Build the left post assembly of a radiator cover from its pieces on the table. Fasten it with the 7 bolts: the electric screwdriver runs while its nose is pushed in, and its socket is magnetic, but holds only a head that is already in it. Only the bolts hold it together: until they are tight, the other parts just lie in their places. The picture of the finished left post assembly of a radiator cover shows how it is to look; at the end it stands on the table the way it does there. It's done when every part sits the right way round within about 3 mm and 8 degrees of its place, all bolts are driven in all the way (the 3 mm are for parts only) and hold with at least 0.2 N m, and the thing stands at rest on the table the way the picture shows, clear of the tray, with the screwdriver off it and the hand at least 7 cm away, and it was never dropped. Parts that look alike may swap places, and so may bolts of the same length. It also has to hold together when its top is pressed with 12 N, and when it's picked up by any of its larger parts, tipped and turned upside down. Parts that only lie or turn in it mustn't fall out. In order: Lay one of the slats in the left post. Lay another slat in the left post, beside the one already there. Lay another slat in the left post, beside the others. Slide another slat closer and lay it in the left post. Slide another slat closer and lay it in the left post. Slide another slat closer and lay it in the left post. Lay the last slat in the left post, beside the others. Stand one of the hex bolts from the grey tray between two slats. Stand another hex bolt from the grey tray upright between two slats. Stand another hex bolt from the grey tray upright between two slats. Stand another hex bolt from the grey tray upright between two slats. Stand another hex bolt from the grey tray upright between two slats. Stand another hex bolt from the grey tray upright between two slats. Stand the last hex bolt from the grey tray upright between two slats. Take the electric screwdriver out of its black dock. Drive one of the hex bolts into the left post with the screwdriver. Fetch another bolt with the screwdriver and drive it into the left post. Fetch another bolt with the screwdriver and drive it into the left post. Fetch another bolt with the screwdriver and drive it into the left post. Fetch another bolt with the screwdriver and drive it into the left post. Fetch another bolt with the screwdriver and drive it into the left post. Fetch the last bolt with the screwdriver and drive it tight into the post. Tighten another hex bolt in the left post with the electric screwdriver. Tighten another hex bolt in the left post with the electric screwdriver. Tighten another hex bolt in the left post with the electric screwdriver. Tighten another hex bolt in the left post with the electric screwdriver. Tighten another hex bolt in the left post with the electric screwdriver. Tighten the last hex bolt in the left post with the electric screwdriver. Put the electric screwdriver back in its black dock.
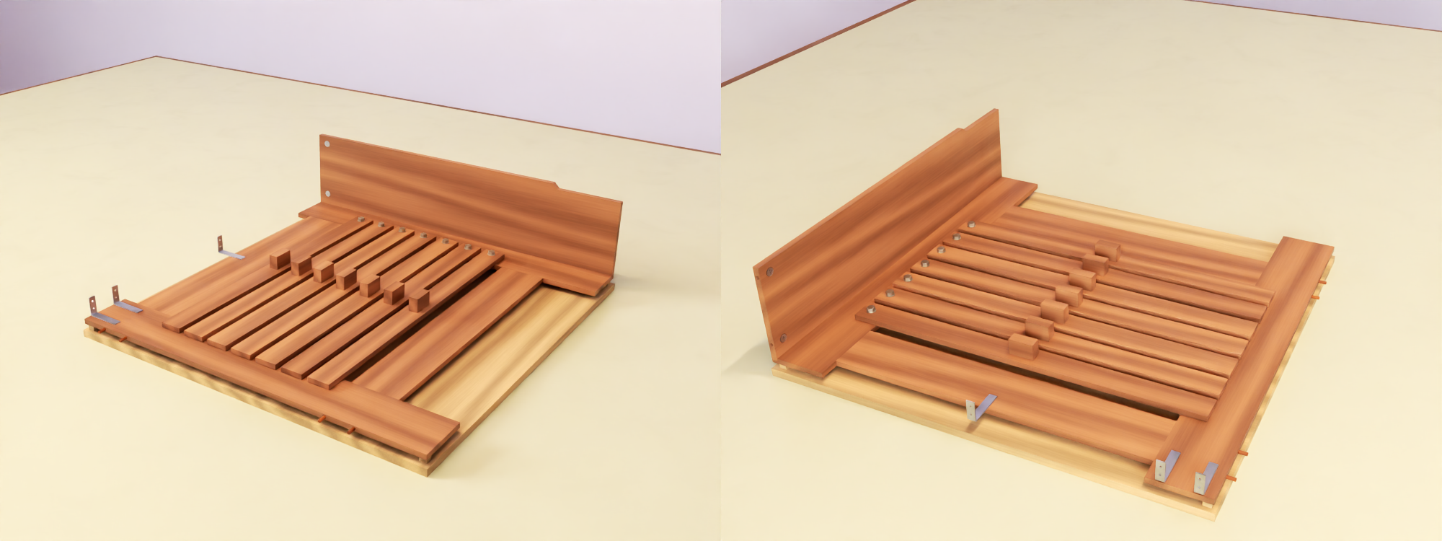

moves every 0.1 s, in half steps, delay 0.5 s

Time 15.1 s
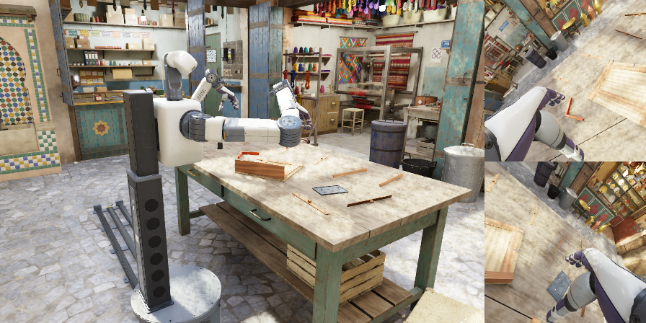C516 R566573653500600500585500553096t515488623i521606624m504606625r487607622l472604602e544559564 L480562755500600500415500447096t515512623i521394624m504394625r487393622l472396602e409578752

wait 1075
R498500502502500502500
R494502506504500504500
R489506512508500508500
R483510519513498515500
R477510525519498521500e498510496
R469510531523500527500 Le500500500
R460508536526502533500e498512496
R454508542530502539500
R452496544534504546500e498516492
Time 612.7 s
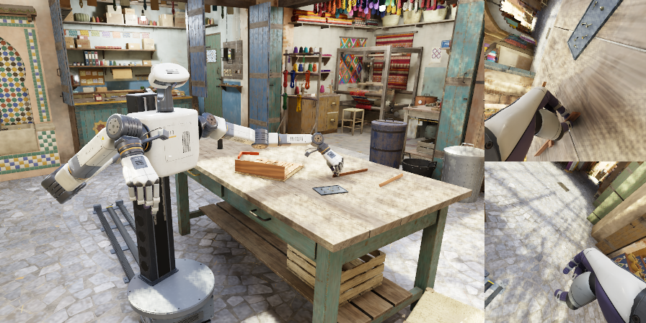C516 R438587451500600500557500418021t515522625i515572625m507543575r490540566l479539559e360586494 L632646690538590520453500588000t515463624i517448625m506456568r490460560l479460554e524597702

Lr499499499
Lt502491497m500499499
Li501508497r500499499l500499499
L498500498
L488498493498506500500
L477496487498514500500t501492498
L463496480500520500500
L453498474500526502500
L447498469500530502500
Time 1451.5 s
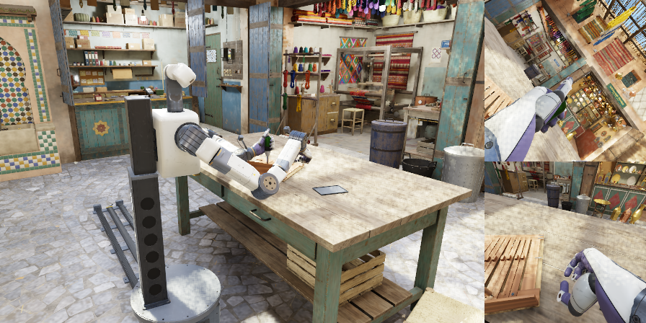C516 R571622668472587542583500556002t517535606i518559608m506543574r490540566l479539560e522619574 L547597691595477478481516403000t568406579i521454588m505461581r489464577l471455578e449603740

L500506500
hold
hold
hold
hold
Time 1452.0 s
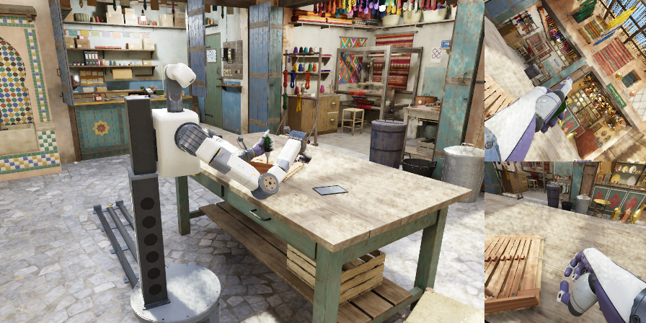C516 R571622668472587542583500556002t517535606i518559608m506543574r490540566l479539560e522619574 L547599691595477477481516403000t568406579i521454588m505461581r489464577l471455578e449603740

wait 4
L500500498
L500502498
hold
L500502500
hold
hold
hold
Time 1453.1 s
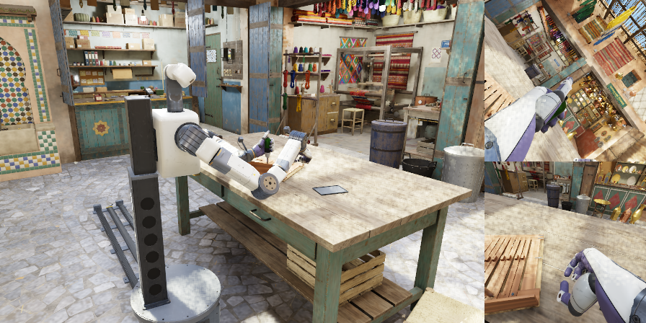C516 R571622668472587542583500556002t517535606i518559608m506543574r490540566l479539560e522619574 L547600691595477477481516403000t568406579i521454588m505461581r489464577l471455578e449604740

hold
hold
L500500500
hold
hold
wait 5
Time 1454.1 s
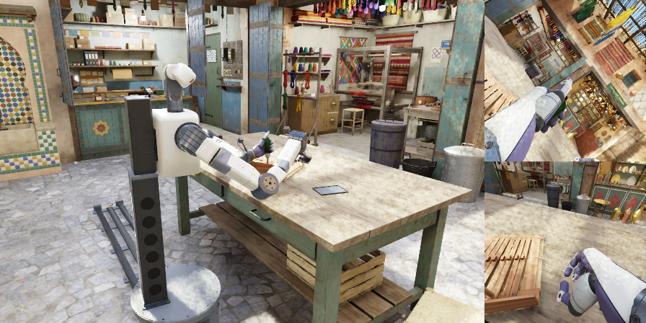C516 R571622668472587542583500556002t517535606i518559608m506543574r490540566l479539560e522619574 L547600691595477478481516403000t568406579i521454588m505461581r489464577l471455578e449604739

hold
hold
hold
hold
hold
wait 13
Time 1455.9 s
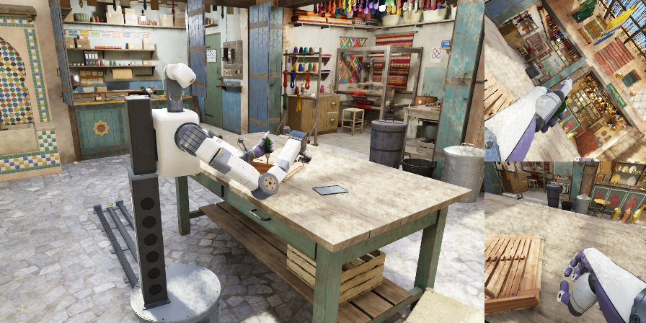C516 R571622668472587542583500556002t517535606i518559608m506543574r490540566l479539560e522619574 L547600691595477477481516403000t568406579i521454588m505461581r489464577l471455578e449604739

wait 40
L500500500
L500502500
L500504498
L500506498
L500506500
L500508500
hold
hold
L500506502
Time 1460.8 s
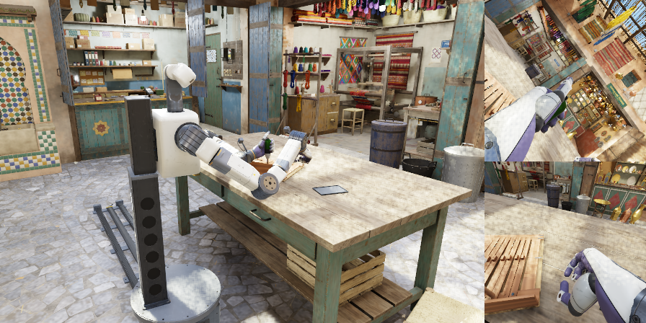C516 R571622668472587542583500556002t517535606i518559608m506543574r490540566l479539560e522619574 L547601690595477477481516403000t568406579i521454588m505461581r489464577l471455578e449605739

hold
hold
hold
L500508502e502498500
hold
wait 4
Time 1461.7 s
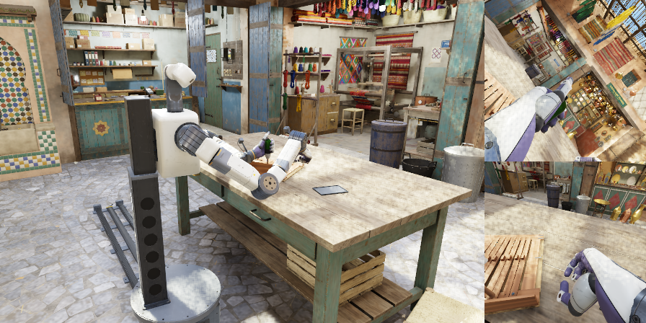C516 R571622668472587542583500556002t517535606i518559608m506543574r490540566l479539560e522619574 L547601690595478477481516403000t568406579i521454588m505461581r489464577l472455578e449605739

hold
hold
hold
hold
hold
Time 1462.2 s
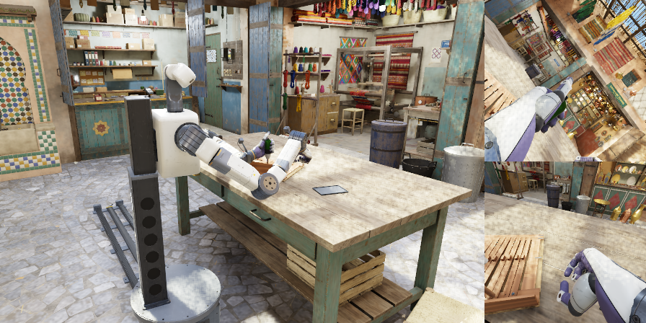C516 R571622668472587542583500556002t517535606i518559608m506543574r490540566l479539560e522619574 L547601690595478477481516403000t568406579i521454588m505461581r489464577l472455578e449604739

L500508502
hold
hold
L500508500
hold
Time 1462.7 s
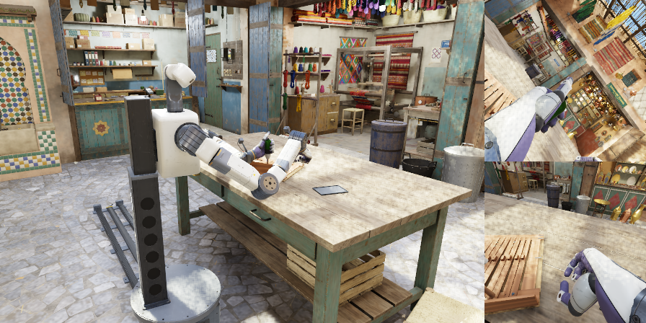C516 R571622668472587542583500556002t517535606i518559608m506543574r490540566l479539560e522619574 L547601690595478477481516403000t568406579i521454588m505461581r489464577l472455578e449604739

hold
hold
hold
hold
hold
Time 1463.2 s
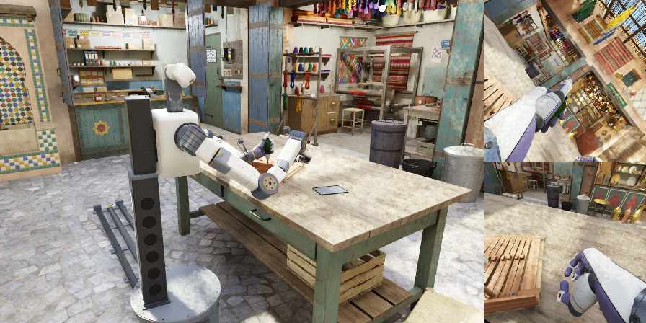C516 R571621668472587542583500556002t517535606i518559608m506543574r490540566l479539560e522619574 L547602690595478477481516403000t568406579i521454588m505461581r489464577l471455578e449604739

L500508502
hold
hold
hold
hold
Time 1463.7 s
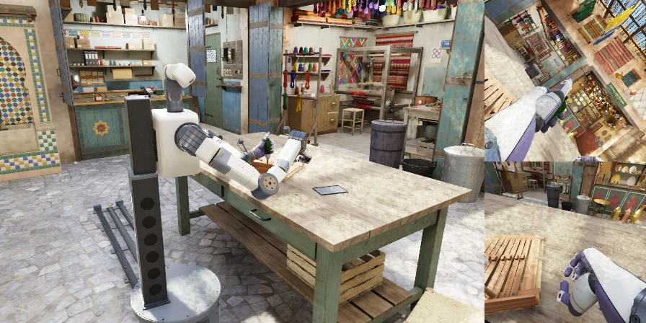C516 R571622668472587542583500556002t517535606i518559608m506543574r490540566l479539560e522619574 L547602690595478477481516403000t568406579i521454588m505461581r489464577l471455578e449604739

hold
hold
hold
hold
hold
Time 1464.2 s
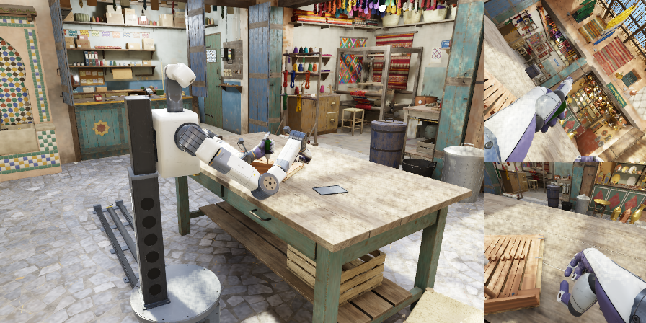C516 R571622668472587542583500556002t517535606i518559608m506543574r490540566l479539560e522619574 L547602690595478477481516403000t568406579i521454588m505461581r489464577l471455578e449604739

L498500502
L498494502
L498490502
L498484500
L498476500
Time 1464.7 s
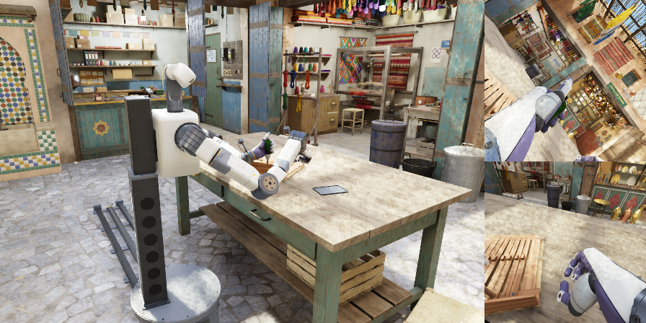C516 R571622668472587542583500556002t517535606i518559608m506543574r490540566l479539560e522619574 L547602690595478477481516403000t568406579i521454588m505461581r489464577l472455578e449605739

L498478500
L500486500
hold
hold
hold
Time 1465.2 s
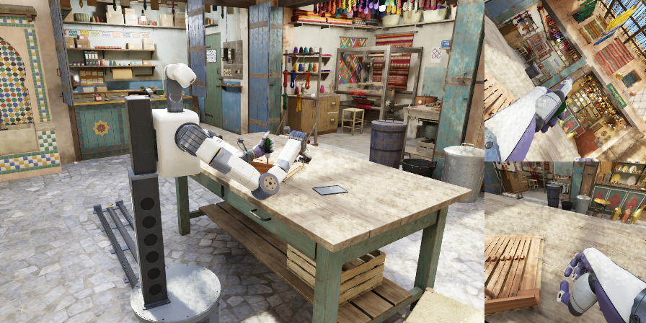C516 R571622668472587542583500556002t517535606i518559608m506543574r490540566l479539560e522619574 L547600691595477478481516403000t568406579i521454588m505461581r489464577l471455578e449604739

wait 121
L500488500
L502468502e504480508
L511460521
L528468551
L542484578e481470523
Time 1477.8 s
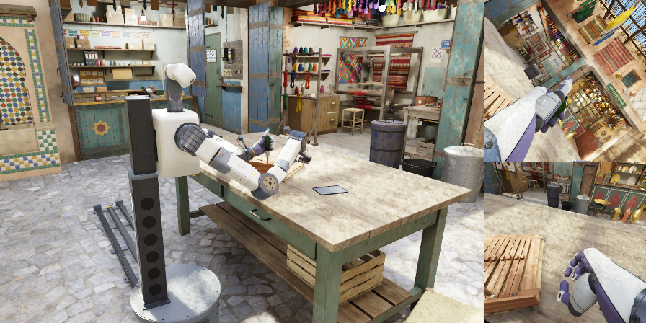C516 R571622668472587542583500556002t517535606i518559608m506543574r490540566l479539560e522619574 L547597691595477477481516403000t568406579i521454588m505461581r489464577l471455578e449603740

L548494592
L549498596
L551498599e487478515
L549498596502500502500
L550500594
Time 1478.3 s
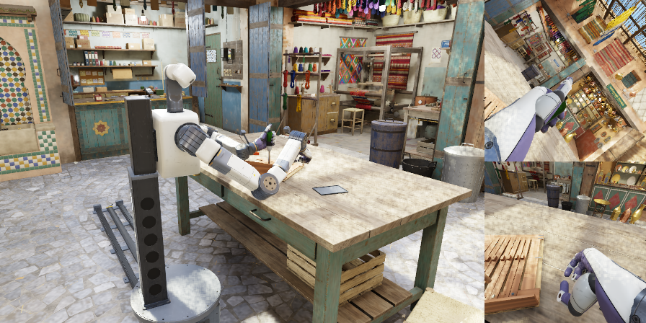C516 R571622668472587542583500556002t517535606i518559608m506543574r490540566l479539560e522619574 L551591697595477478481516403000t568406579i521454588m505461581r489464577l471455578e449599742

L544508582e506490500
L533522564m500500494
L520530537
L509534516
L502526504
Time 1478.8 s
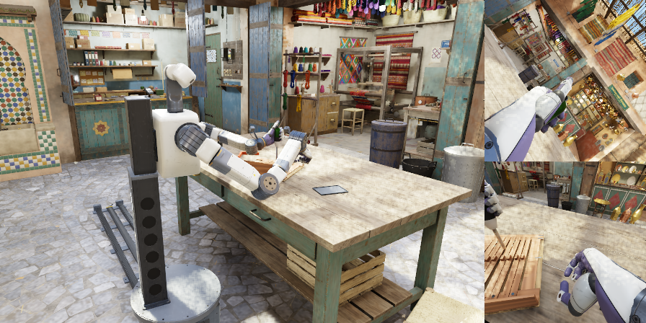C516 R571622668472587542583500556002t517535606i518559608m506543574r490540566l479539560e522619574 L564591722595478477480517403000t568406579i521454588m505461581r489464577l471455578e445593746

hold
hold
hold
hold
hold
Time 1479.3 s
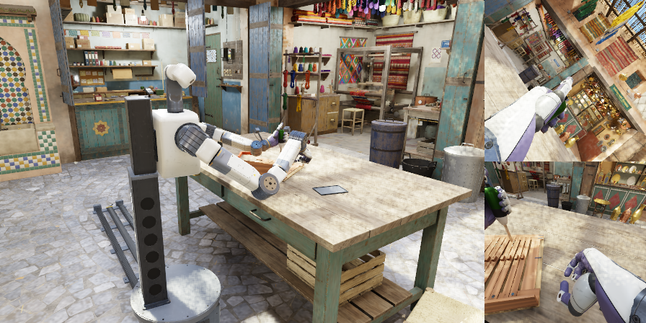C516 R571622668472587542583500556002t517535606i518559608m506543574r490540566l479539560e522620574 L570597734595478477480516403000t568406579i521454588m505461581r489464577l471455578e447594745

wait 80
L498502500
L496508502
L496510502
L498510502
L500508502
L500508500
hold
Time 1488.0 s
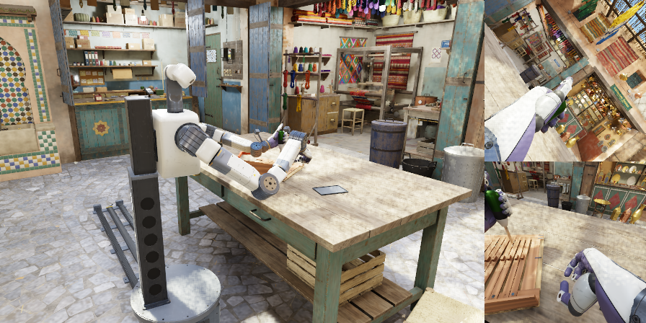C516 R571622668472587542583500556002t517535606i518559608m506543574r490540566l479539560e522620574 L570598734595478477480517403000t568406579i521454588m505461581r489464577l471455578e447595745

hold
hold
hold
hold
hold
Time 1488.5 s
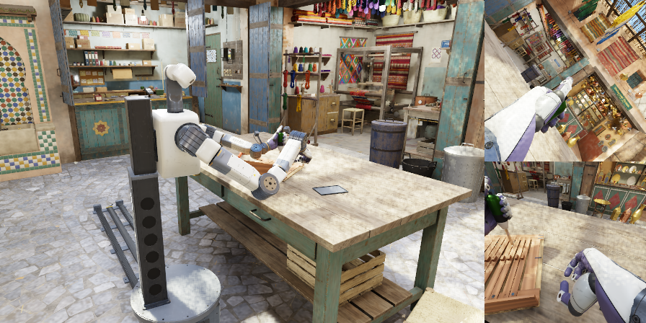C516 R571622668472587542583500556002t517535606i518559608m506543574r490540566l479539560e522620574 L570601734595478477480516403000t568406579i521454588m505461581r489464577l471455578e446597745

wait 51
L500498498
hold
hold
hold
hold
hold
hold
hold
hold
hold
hold
hold
hold
hold
hold
hold
hold
hold
hold
hold
L498506500e502496500
L498512498
L500512498
L502514500
hold
L502508500
L500502500
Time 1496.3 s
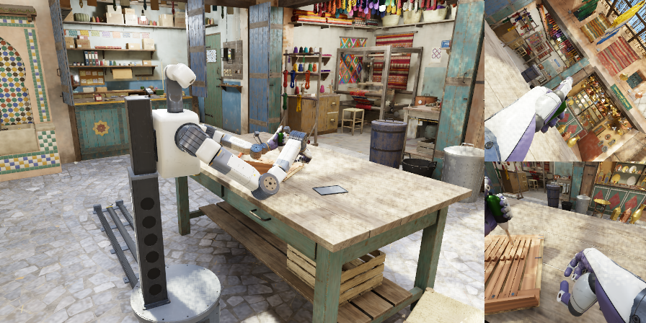C516 R571622668472587542583500556002t517535606i518559608m506543574r490540566l479539560e522619574 L570602734595478477481516403000t568406579i521454588m505461581r489464577l471455578e447597744

L498498502
hold
L498498500
hold
hold
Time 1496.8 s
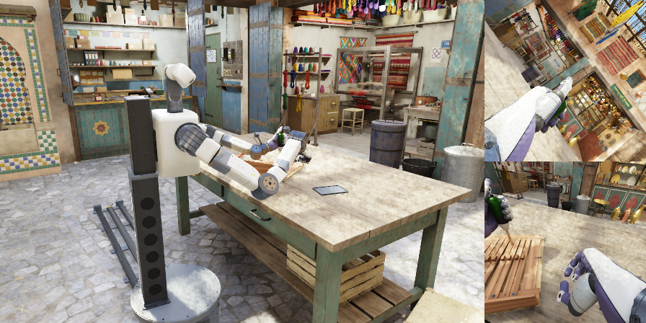C516 R571622668472587542583500556002t517535606i518559608m506543574r490540566l479539560e522619574 L570602734595479477480517403000t568406579i521454588m505461581r489464577l472455578e447597744

hold
hold
hold
hold
hold
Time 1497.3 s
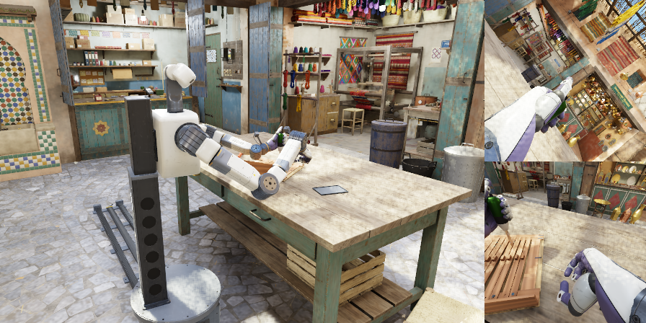C516 R571622668472587542583500556002t517535606i518559608m506543574r490540566l479539560e522619574 L570602734595478477480517403000t568406579i521454588m505461581r489464577l471455578e447597744

hold
L500496500
L500486500
L500472500
L500464498
L494460494
L481456483e487478513
L463460468
L446476447
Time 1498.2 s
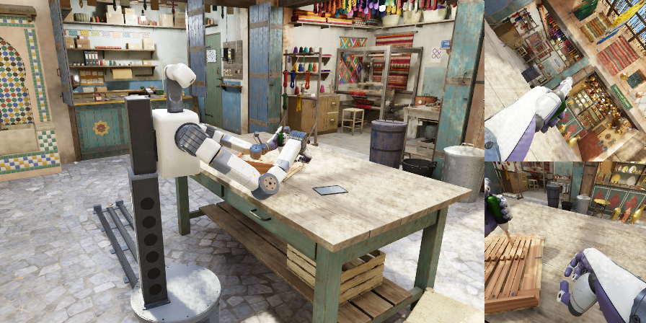C516 R571622668472587542583500556002t517535606i518559608m506543574r490540566l479539560e522619574 L570601734595478477480516403000t568406579i521454588m505461581r489464577l471455578e447596745

L433492437e471500515
L429498433
L427498432l500501498
L427500430e480510505
L425500428r499500495
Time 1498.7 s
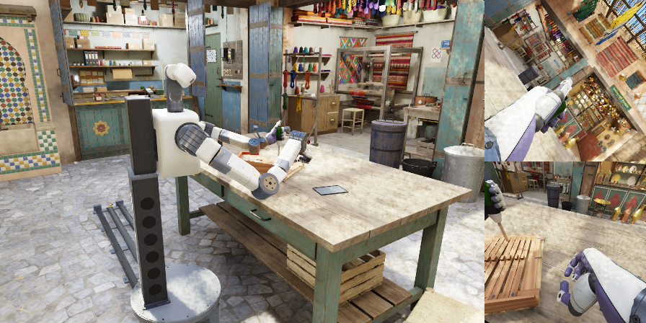C516 R571622668472587542583500556002t517535606i518559608m506543574r490540566l479539560e522619574 L566591730595478477481516403000t568406579i521454588m505461581r489464577l471455578e444592747

L427500430e490512500
L435504437i500501496
L448514449
L466524466
L485528483
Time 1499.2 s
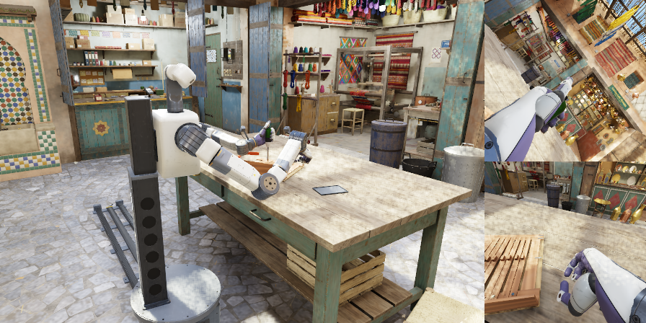C516 R571622668472587542583500556002t517535606i518559608m506543574r490540566l479539560e522620574 L548590714595478478481516403000t568406579i521455588m505462581r489465577l472455578e437594750

L496524494e502508496
L500514500
hold
hold
hold
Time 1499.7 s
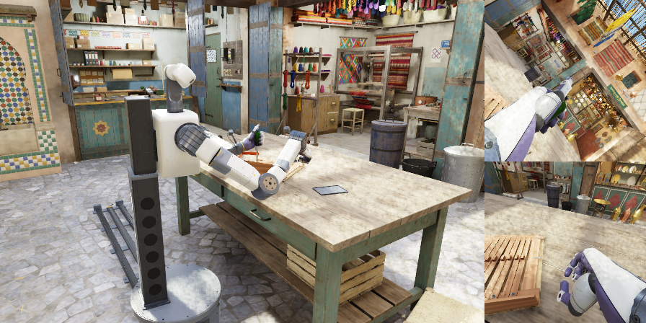C516 R571622668472587542583500556002t517535606i518559608m506543574r490540566l479539560e522619574 L533593700595478478481516403000t568406579i521455588m505462581r489465576l472456578e435599749

hold
hold
hold
hold
hold
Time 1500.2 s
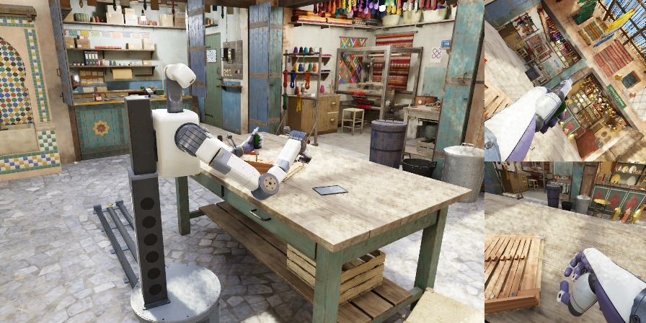C516 R571622668472587542583500556002t517535606i518559608m506543574r490540566l479539560e522619574 L532596699595478477481516403000t568406579i521455588m505462581r489465576l472456578e435600749

hold
hold
hold
hold
hold
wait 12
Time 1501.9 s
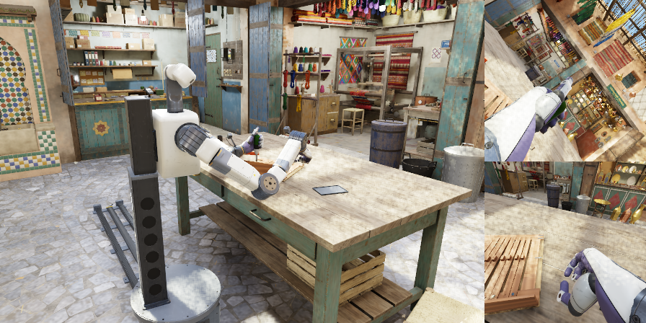C516 R571622668472587542583500556002t517535606i518559608m506543574r490540566l479539560e522619574 L532596699595478477481516403000t568406579i521455588m505462581r489465576l472456578e435600749

hold
hold
hold
hold
hold
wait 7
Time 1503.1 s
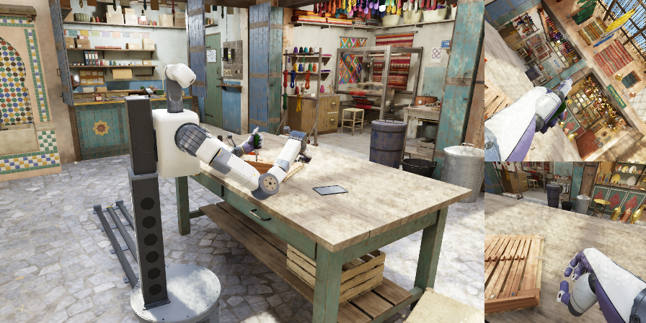C516 R571622668472587542583500556002t517535606i518559608m506543574r490540566l479539560e522619574 L532596699595478477481516403000t568406579i521455588m505462581r489465576l472456578e435600749

hold
hold
hold
hold
hold
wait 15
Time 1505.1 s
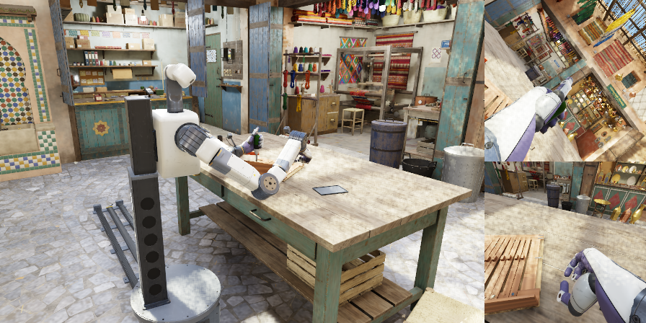C516 R571622668472587542583500556002t517535606i518559608m506543574r490540566l479539560e522619574 L532596699595478477481516403000t568406579i521455588m505462581r489465576l472456578e435600749

hold
hold
hold
hold
hold
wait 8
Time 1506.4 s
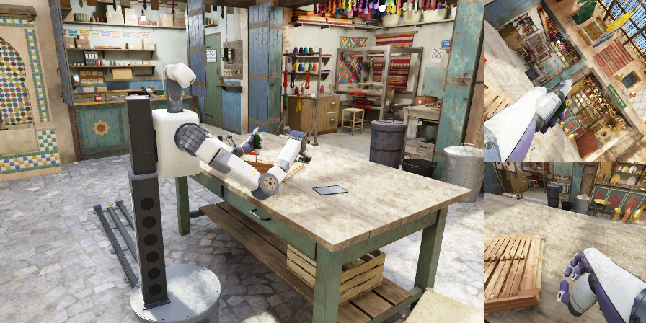C516 R571622668472587542583500556002t517535606i518559608m506543574r490540566l479539560e522619574 L532596699595478477481516403000t568406579i521455588m505462581r489465576l472456578e435600749

hold
hold
hold
hold
hold
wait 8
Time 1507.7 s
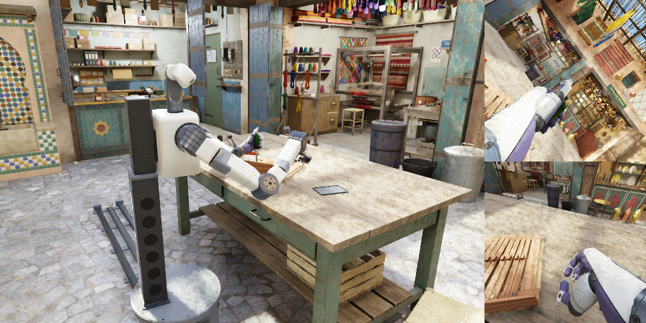C516 R571622668472587542583500556002t517535606i518559608m506543574r490540566l479539560e522619574 L532596699595478477481516403000t568406579i521455588m505462581r489465576l472456578e435600749

hold
hold
hold
hold
hold
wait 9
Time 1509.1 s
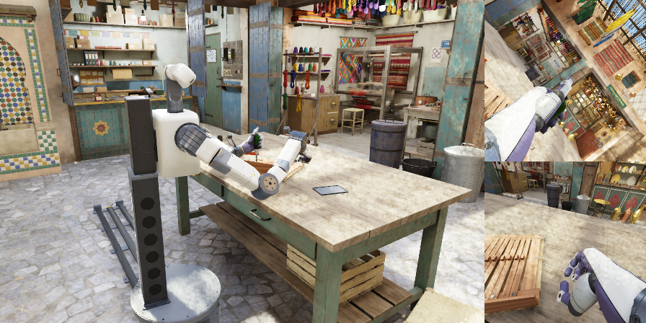C516 R571622668472587542583500556002t517535606i518559608m506543574r490540566l479539560e522619574 L532596699595478477481516403000t568406579i521455588m505462581r489465576l472456578e435600749

hold
hold
hold
hold
hold
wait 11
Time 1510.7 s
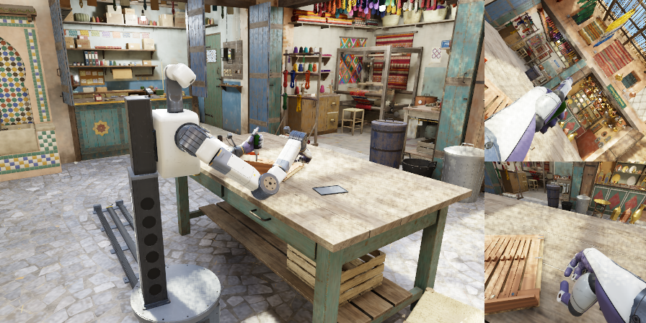C516 R571622668472587542583500556002t517535606i518559608m506543574r490540566l479539560e522619574 L532596699595478477481516403000t568406579i521455588m505462581r489465576l472456578e435600749

hold
hold
hold
hold
hold
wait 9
